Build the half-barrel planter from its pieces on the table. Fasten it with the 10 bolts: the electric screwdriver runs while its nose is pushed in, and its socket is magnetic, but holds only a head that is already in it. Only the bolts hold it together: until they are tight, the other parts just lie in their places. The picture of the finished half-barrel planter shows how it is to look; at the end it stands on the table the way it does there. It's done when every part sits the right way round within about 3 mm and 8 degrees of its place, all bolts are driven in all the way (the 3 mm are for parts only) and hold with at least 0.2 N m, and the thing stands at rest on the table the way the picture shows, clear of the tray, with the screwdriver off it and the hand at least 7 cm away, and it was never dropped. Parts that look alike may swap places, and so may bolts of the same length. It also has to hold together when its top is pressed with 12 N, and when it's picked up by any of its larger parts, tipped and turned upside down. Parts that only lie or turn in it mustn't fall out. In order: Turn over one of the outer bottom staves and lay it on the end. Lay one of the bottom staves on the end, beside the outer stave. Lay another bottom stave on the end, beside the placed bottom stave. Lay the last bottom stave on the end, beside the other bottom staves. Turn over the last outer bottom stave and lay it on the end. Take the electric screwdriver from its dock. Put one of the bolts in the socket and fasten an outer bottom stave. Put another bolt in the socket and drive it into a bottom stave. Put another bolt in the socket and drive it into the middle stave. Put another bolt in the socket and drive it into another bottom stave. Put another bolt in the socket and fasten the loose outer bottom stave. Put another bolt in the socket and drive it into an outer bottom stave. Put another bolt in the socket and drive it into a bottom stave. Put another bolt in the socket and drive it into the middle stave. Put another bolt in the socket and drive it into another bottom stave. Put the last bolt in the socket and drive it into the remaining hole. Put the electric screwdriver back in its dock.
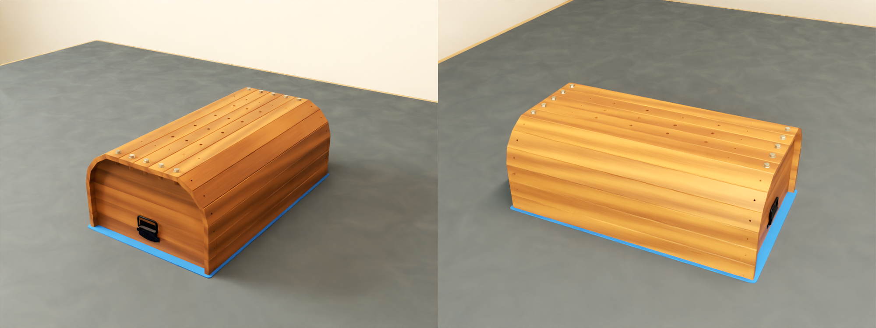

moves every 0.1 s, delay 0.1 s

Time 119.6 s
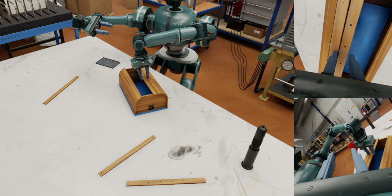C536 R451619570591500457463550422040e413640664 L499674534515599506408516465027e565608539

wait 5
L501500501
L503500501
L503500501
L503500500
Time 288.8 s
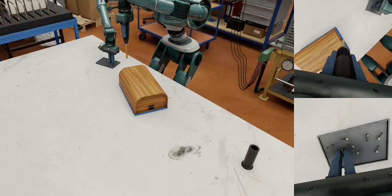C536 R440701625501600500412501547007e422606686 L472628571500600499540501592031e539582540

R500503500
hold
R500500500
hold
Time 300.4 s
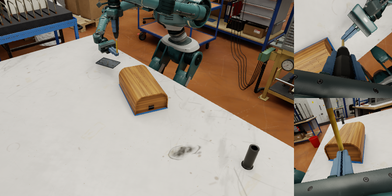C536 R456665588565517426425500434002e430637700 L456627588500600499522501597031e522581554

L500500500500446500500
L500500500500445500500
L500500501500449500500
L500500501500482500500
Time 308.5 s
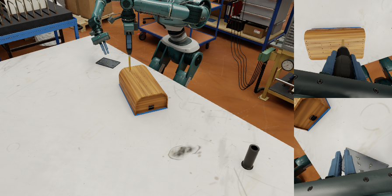C536 R435678614536584458407537495008e425609708 L479628535500600500489500599031e554585532

R485520521526524511500 L524501449
R486520519524523512500 L524502449
R488521517520520512500 L523504451
R490521514515516510500 L521506456
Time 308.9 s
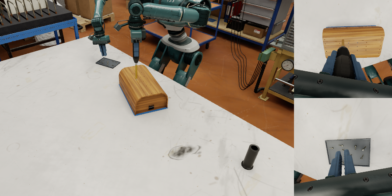C536 R429686623513598485409518537008e423604701 L489628513500600500490500599031e561587530

R493521511510511507500 L517509464
R496519507505506504500 L512510473
R498516504502503501500 L507510484
R499512502 L504509492
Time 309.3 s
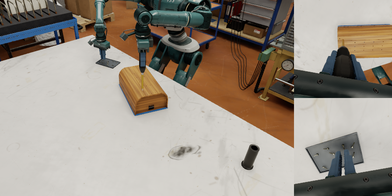C536 R425695627501600500415501553008e422605694 L497632497500600500490500599031e564589528

R500508500500500500500 L502506497
R501505499 L500503499
hold
R500501501
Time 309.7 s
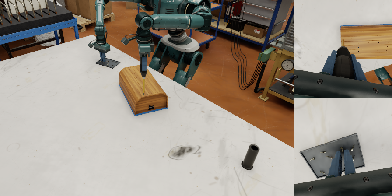C536 R425699627501600500416500554008e422607693 L498635495500600500490500599031e564591528

L500499500
hold
hold
hold
hold
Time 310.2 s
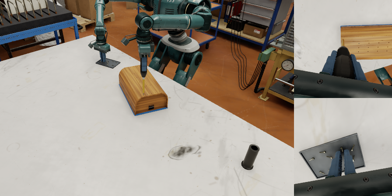C536 R425699628501600500416500554008e422607693 L498635495500600500489500599031e564591528

hold
hold
hold
hold
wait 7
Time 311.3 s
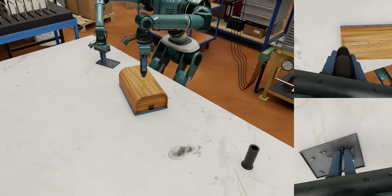C536 R425699628501600500416500554008e422607693 L498635495500600500490500599031e564591528

hold
hold
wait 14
L500500501
L500501501
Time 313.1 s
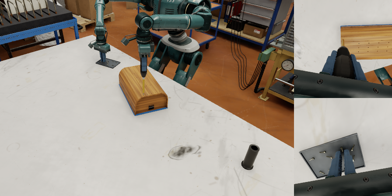C536 R425699628501600500416500554008e422607693 L498635495500600500490500599031e564591528

L500502501
L500501500
L500501500
L500501500
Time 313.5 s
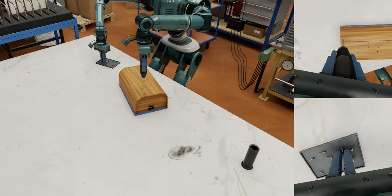C536 R425699628501600500416500554008e422607693 L498636495500600500490500599031e564591528

hold
hold
L500499500
hold
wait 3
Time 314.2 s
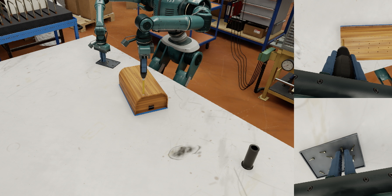C536 R425699628501600500416500554008e422607693 L497637495500600500490500599031e564592528

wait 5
L500500500
L500501500
L500502501
L501502501
L500501500
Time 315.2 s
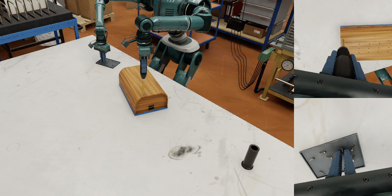C536 R425699628501600500416500554008e422607693 L497638495500600500490500599031e564592528

L500501500
hold
hold
hold
hold
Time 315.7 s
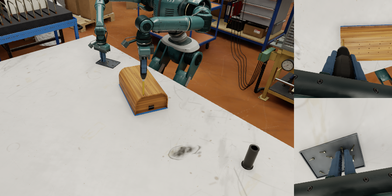C536 R425699628501600500416500554008e422607693 L498638495500600500490500599031e564592528

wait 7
L500501500
L500503500
L500504500
L500505500
L500505500
hold
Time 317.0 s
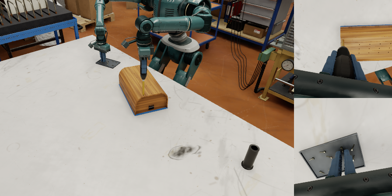C536 R425699628501600500416500554008e422607693 L497639495500600499490501599031e564593528

hold
hold
hold
hold
